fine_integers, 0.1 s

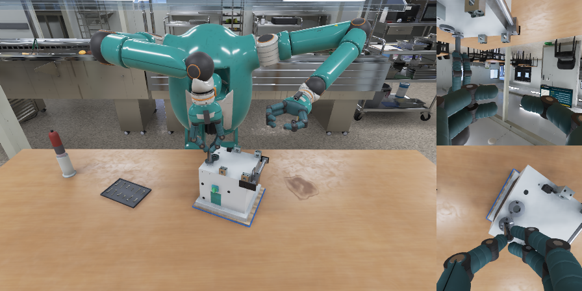R 491 12 219, -3 8 -100, -17 98 9, 1, tips 0 -11 145, 12 10 147, -12 5 146. L 471 212 279, 74 -63 -24, 65 76 0, 26, tips 0 22 129, 12 -21 131, -12 -21 131. Base. Camera 1094 40 607, -84 0 -54, 0 100 0
49066,1186,21890,2714,-31042,-1343,126,0,-1075,14547,1152,988,14738,-1151,535,14553,47080,21187,27919,6423,17234,-4986,2602,0,2226,12946,1151,-2070,13076,-1152,-2102,13062,0,0,0

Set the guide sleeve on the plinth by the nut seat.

49060,1327,21688,3039,-31018,-1456,0,0,-687,14407,1152,438,14552,-1151,519,14513,47072,21187,27923,6424,17232,-4988,2574,0,2249,12952,1151,-2061,13064,-1152,-2130,13056,0,3,0
